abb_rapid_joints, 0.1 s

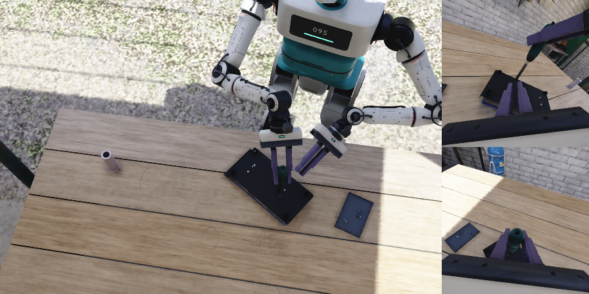R joints 59 7 -52 95 30 -83 33, 603 57 248, 63 34 -70, 47 -88 -1, 31. L joints 26 49 -60 128 -6 -49 -83, 503 95 148, 83 -38 -41, -11 -83 54, 12. Torso joints 370. Base. Camera 1207 166 1661, -40 -22 -89, -41 91 -4
T_ROB_R: MoveAbsJ [58.8,7.3,-52.1,94.6,29.6,-83.2,33.1], vmax, fine, tool0;
T_ROB_R: g_MoveTo 30.5;
T_ROB_L: MoveAbsJ [26.1,48.7,-59.8,128.0,-6.3,-49.4,-83.1], vmax, fine, tool0;
T_ROB_L: g_MoveTo 12.0;
Set_torso [370.1];
Set_base [0.0,0.0,0.0];

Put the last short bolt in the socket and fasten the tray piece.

T_ROB_R: MoveAbsJ [57.7,7.3,-52.7,93.3,28.9,-81.1,32.5], vmax, fine, tool0;
T_ROB_R: g_MoveTo 20.6;
T_ROB_L: MoveAbsJ [26.7,50.4,-52.5,131.0,8.7,-54.2,-71.8], vmax, fine, tool0;
